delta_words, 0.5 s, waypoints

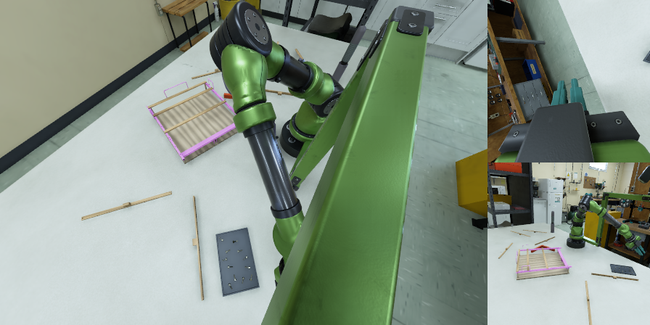R 123 438 -131, 18 70 -69, -51 67 54, 11. Camera 528, 0 88 47, 100 0 0

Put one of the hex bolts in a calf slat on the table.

R left 6 down 6 near 10 tipnear 9 cw 4 tipleft 4
